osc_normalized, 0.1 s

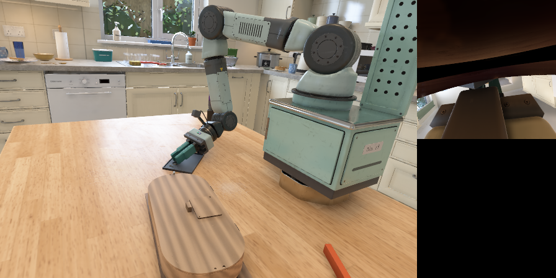R 309 -285 21, 88 18 -43, -20 98 -1, 14. Camera 606 414 370, -47 -81 -35, -87 48 7

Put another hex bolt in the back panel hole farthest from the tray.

[0.000, 0.000, 0.000, 0.000, 0.000, 0.000, 0.80]
